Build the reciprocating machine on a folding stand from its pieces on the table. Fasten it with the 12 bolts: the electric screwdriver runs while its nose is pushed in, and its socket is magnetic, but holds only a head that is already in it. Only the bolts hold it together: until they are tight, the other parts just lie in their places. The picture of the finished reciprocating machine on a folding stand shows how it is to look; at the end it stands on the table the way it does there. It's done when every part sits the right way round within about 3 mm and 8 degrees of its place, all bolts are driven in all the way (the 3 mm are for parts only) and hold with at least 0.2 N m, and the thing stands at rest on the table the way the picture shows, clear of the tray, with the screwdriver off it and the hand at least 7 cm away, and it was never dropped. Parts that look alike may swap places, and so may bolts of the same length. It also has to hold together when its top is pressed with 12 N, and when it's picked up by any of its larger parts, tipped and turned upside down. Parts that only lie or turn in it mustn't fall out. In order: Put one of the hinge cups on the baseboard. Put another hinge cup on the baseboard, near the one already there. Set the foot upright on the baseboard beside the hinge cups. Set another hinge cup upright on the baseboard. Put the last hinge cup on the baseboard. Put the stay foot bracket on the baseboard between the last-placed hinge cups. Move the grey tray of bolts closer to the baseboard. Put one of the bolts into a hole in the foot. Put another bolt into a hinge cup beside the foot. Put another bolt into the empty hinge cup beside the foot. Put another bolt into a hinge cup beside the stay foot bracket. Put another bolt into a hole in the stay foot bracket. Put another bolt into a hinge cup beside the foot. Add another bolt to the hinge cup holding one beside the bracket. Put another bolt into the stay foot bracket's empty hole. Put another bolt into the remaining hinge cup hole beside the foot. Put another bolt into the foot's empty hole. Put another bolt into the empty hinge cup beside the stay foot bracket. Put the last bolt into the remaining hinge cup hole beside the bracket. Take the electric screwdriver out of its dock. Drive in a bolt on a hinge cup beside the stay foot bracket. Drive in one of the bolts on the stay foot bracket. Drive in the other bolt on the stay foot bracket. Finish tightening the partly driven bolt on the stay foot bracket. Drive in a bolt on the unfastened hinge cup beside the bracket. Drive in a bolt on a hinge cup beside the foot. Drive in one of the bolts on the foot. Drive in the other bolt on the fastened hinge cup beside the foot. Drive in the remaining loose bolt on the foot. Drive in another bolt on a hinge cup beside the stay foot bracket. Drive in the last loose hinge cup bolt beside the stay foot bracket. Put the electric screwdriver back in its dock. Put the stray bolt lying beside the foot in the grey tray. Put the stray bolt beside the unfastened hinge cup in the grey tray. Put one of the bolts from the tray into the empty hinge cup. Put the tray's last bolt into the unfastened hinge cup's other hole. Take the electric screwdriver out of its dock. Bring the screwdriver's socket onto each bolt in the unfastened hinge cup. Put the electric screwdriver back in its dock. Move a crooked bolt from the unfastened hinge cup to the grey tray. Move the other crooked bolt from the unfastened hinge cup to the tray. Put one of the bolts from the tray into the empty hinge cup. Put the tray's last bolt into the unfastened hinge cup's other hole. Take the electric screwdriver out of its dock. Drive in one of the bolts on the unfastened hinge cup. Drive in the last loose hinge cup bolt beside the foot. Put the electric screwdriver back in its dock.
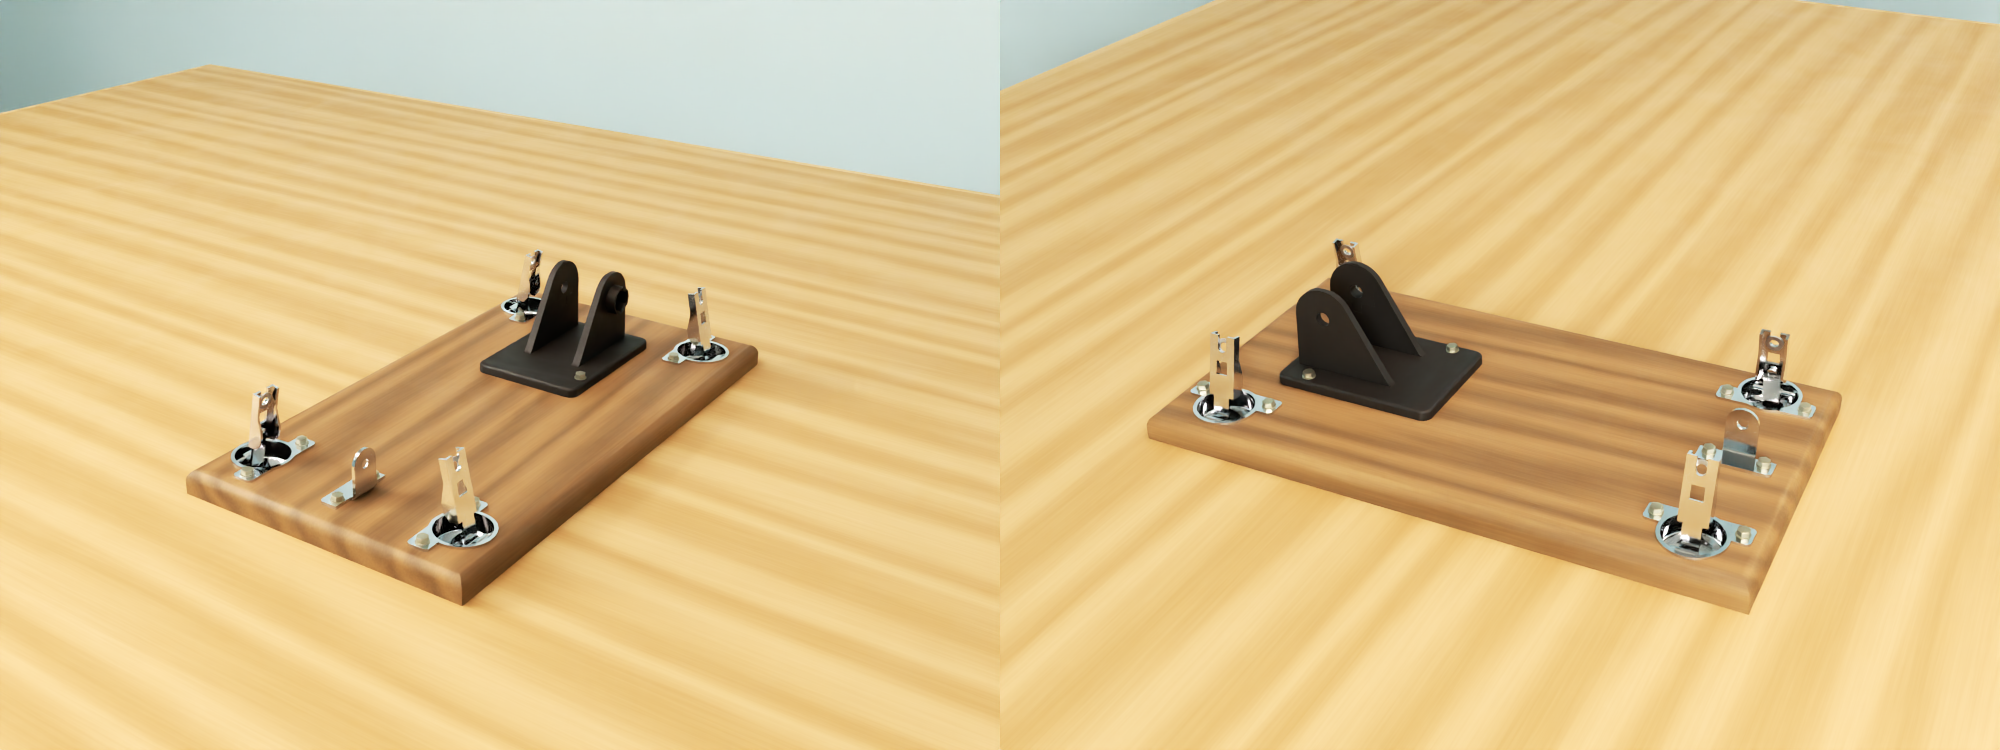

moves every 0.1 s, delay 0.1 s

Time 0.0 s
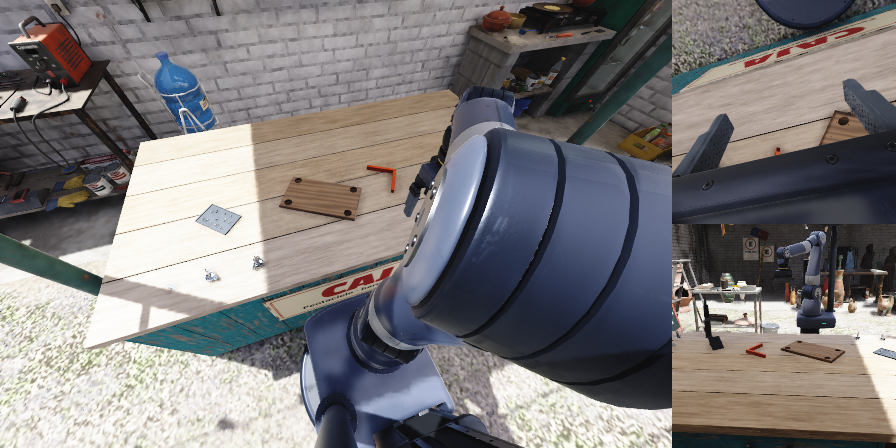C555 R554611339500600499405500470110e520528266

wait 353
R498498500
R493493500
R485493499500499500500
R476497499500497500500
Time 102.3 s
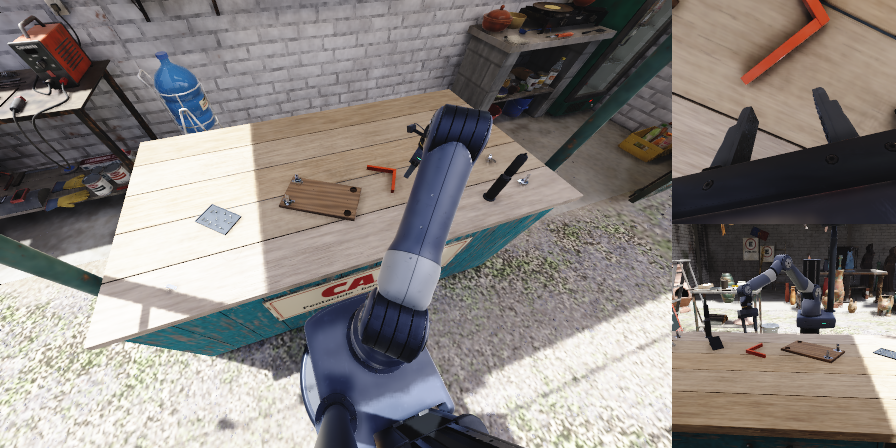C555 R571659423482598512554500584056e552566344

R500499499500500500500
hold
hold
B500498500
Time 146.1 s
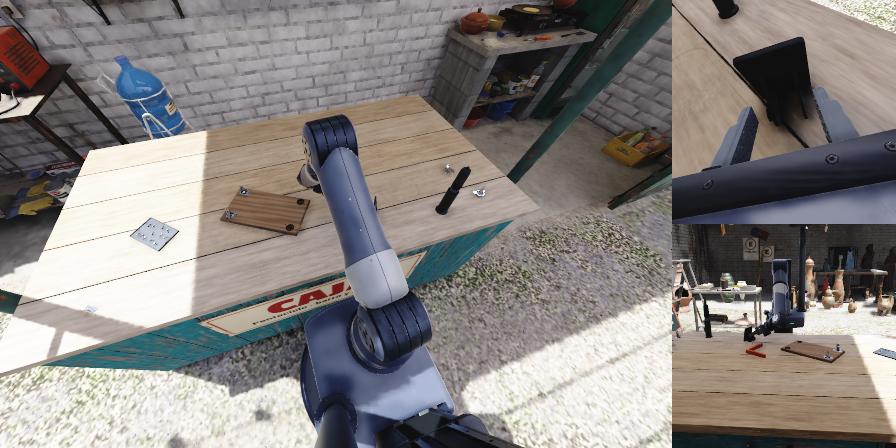C556 R524665384585550483480500402057e495568347

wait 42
R502503500
R506511499
R509516499
R510515498
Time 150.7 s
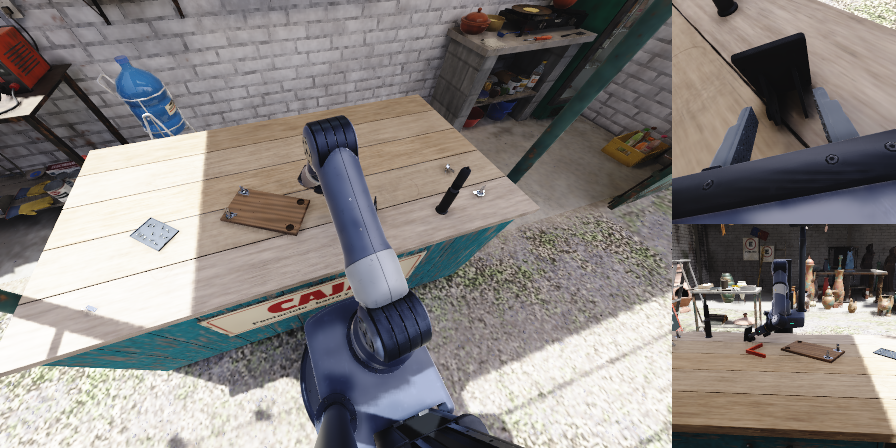C556 R525667385585550482480500402057e495569348

R510512498
R509508498
R507505498
R506503498
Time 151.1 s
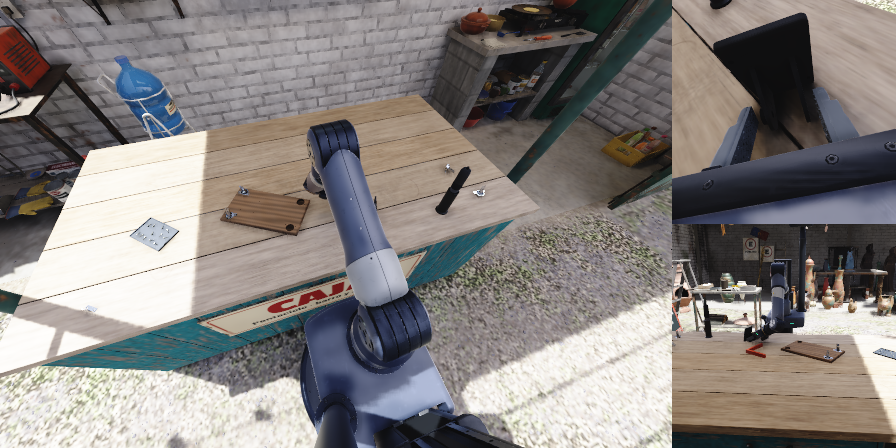C556 R529672384585550483480500402057e497573350

hold
R502500499
R501500500500499499460
R501499500500500499460
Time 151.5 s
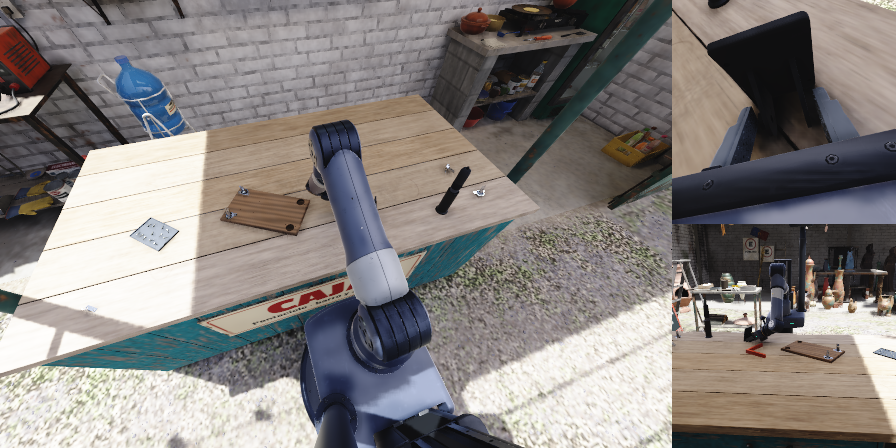C556 R530673384585550483480500402057e497573351

R500499499500500500460
R500499499500500501460
R500500499500500500490
R501500499500500500490
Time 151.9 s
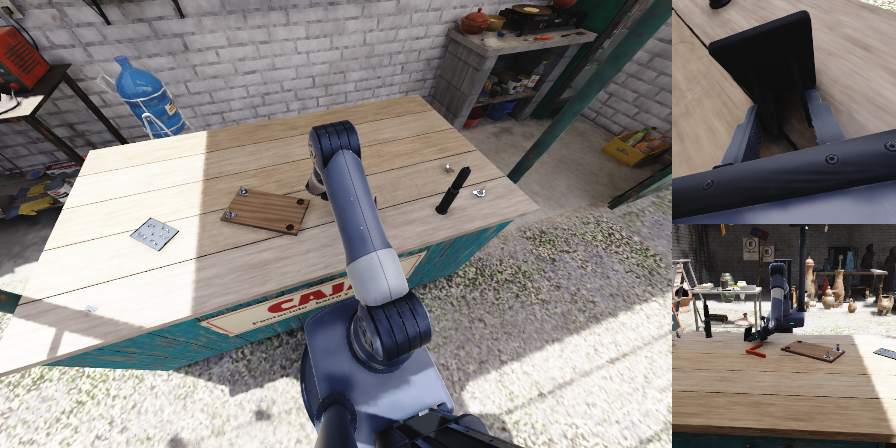C556 R530673384585550483480500402043e497573351

R501500499500500500490
hold
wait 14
R500498500
R497492500
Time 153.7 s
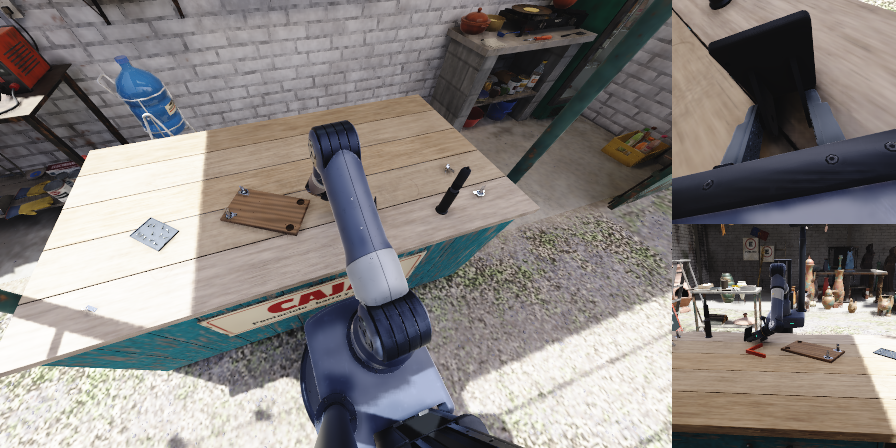C556 R531673384585550483480500402043e497573351

R492485500500500501500
R482482501501500503500
R471483502502500506500
R460485503502500510500
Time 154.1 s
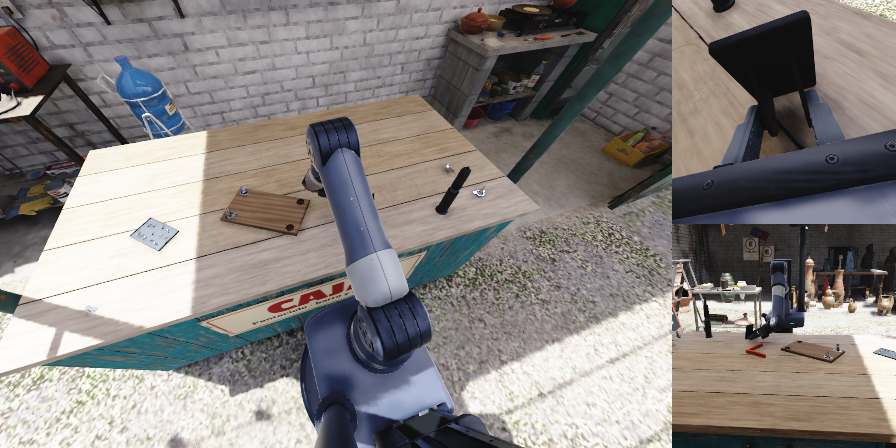C556 R526669384584552483480500402043e496570348

R455487504503500514500
R454489504504500517500
R453491505504501519500
R456493504504501518500
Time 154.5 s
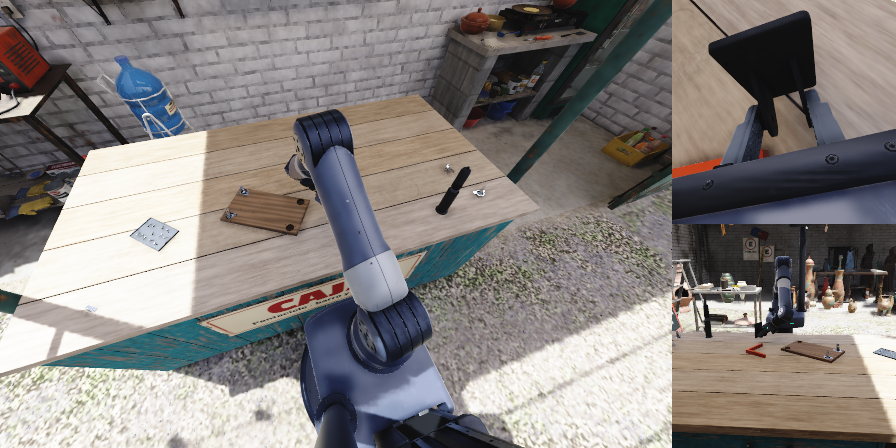C556 R507663386572568486480501402043e492562341

R456493504504500518500
R457494503504500518500
R458495504504500519500
R459496504504500519500
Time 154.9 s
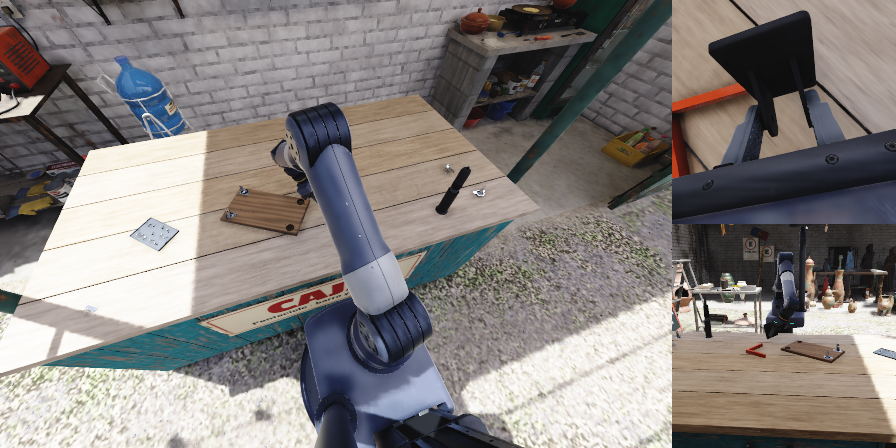C556 R487660388551585490480501402043e490557336

R460495503504501519500
R460496503504501518500
R461496504504500518500
R461496504504500518500
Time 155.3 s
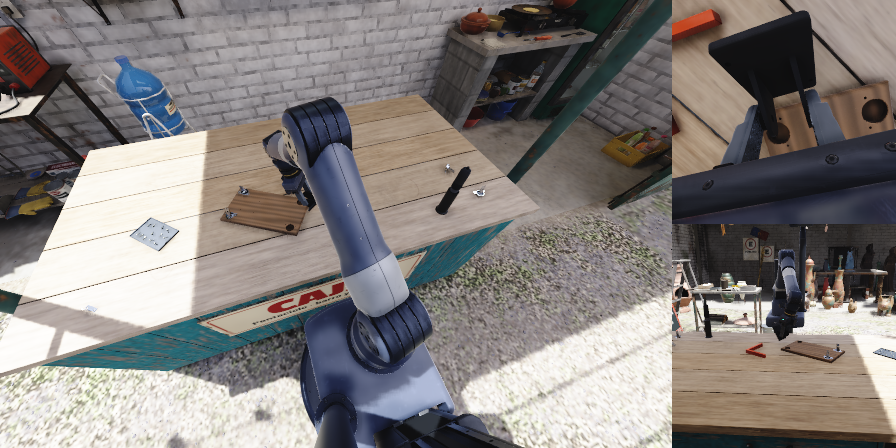C556 R469659389526596495479501402043e490554333

R462495504504500518500
R461496504504500518500
R461497503504500519500
R461497503504501519500
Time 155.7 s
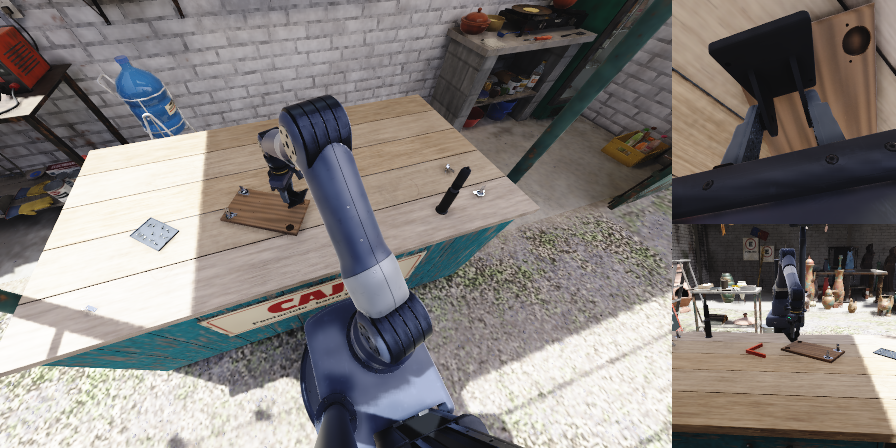C556 R452657391500600501479500402043e490552331

R462497503504501518500
R462498503504500518500
R463499504504500518500
R463500503504500518500
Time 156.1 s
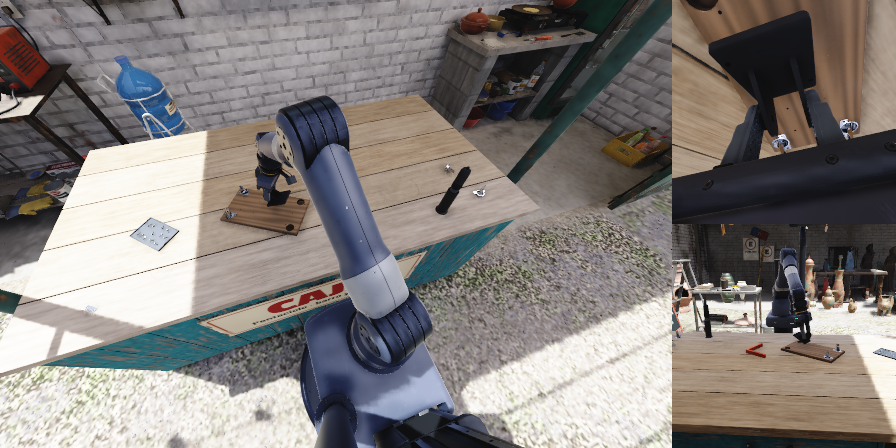C556 R434656393472596506478500402043e489552331

R463501503504500518500
R464502503504500517500
R467503503504500515500
R471506502503500512500
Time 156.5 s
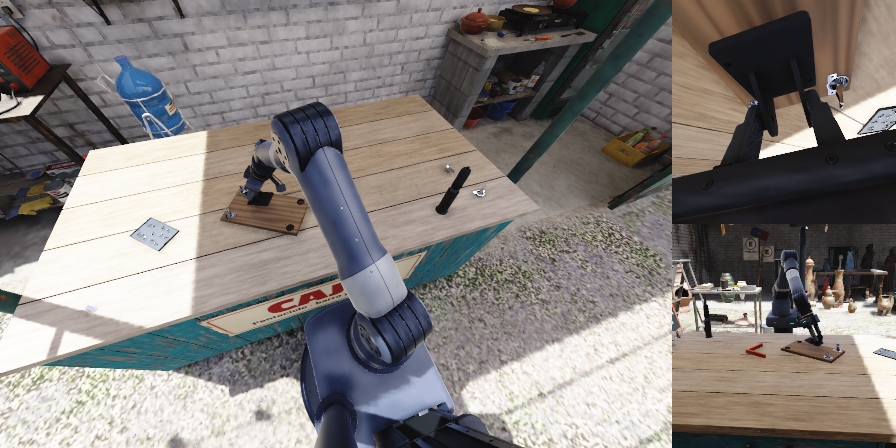C556 R417657394448585511478500402043e486556332

R477508501502500508500
R485510501501500504500
R493508500
R498504499
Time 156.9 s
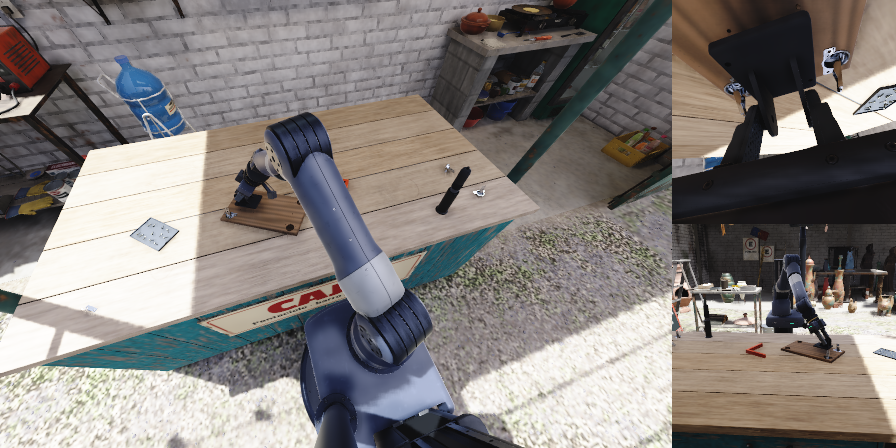C556 R406660395438577514478500402043e482561334

hold
hold
hold
hold
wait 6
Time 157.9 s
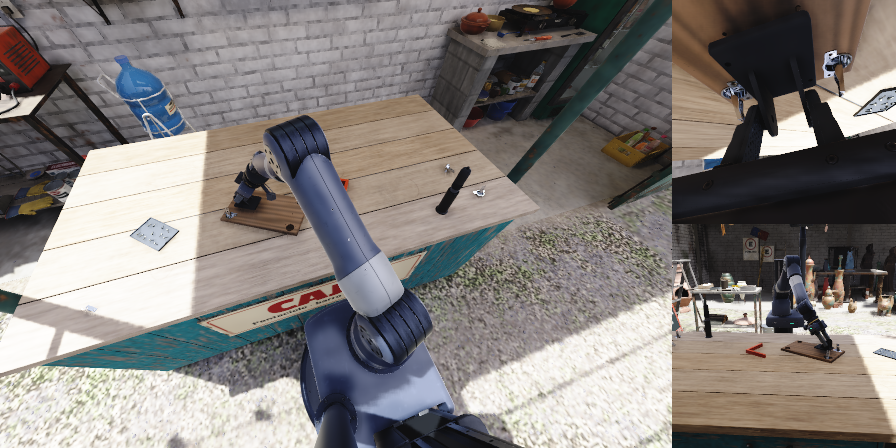C556 R405662395438577514478500402043e481562335

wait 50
R501500500500500501500
R501502500500500502500
R501504500
R500504499500500501500
R500503499
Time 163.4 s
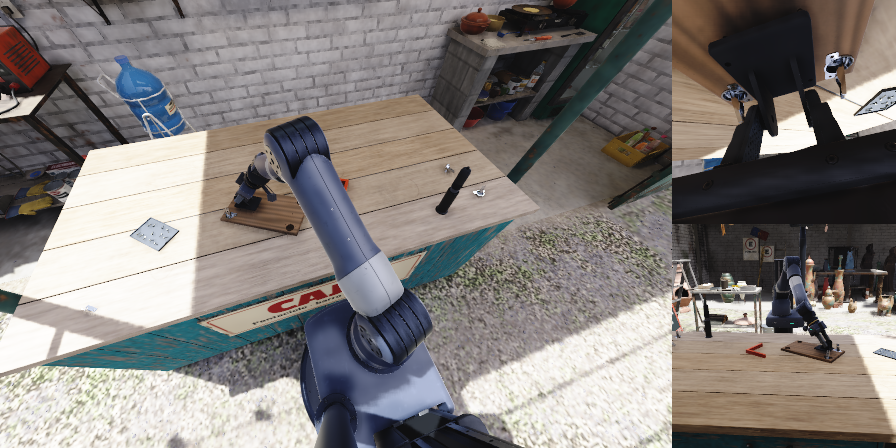C556 R405663395437576514478500402043e481563335

R501502499
R501502499
R501502499
R501502499
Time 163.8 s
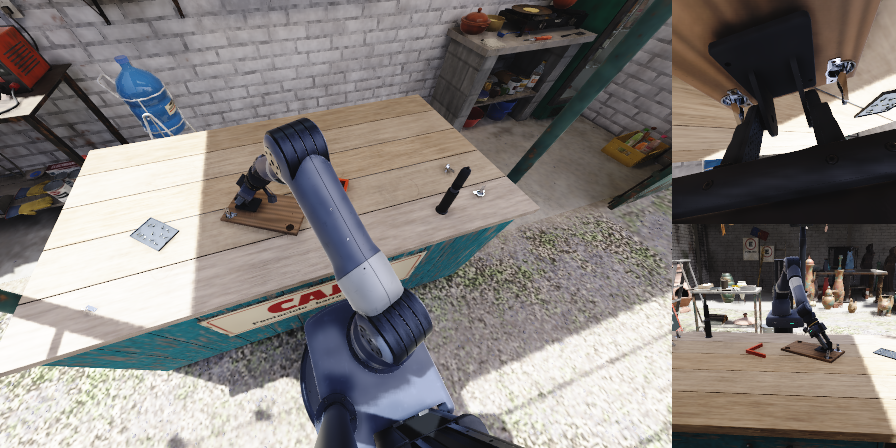C556 R405665395436576514478499402043e481564336

R501502499
R501502500
R501501500
R502501499
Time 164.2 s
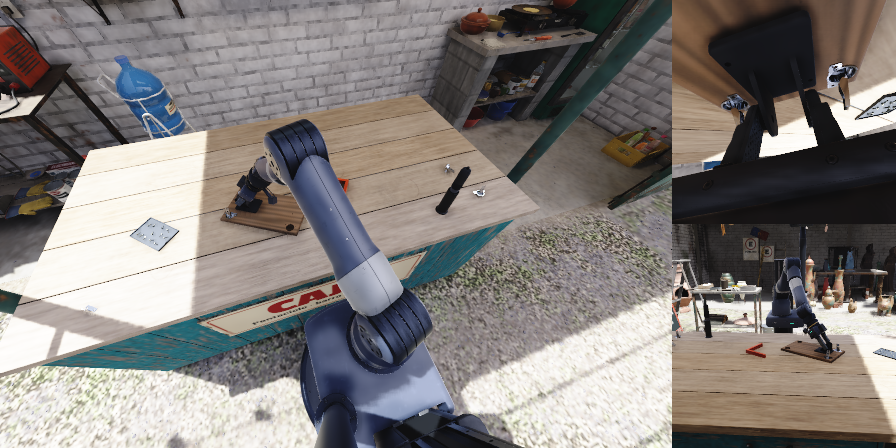C556 R405666395436576514478499402043e480565336

hold
R501501499
hold
R500502500
